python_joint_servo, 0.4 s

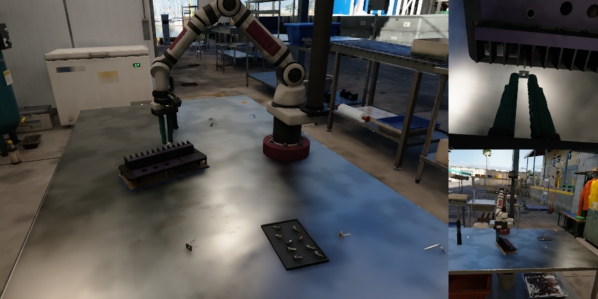R joints 8 39 97 -15 50 53, 425 -63 81, 1 -2 -100, 96 30 0, 13. Camera 518 965 480, -25 -88 -40, -96 29 -2
arm.servo_j([0.136, 0.676, 1.699, -0.260, 0.877, 0.925])
arm.gripper.move(0.013)

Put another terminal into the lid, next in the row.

arm.servo_j([0.131, 0.693, 1.706, -0.254, 0.849, 0.941])
arm.gripper.move(0.010)
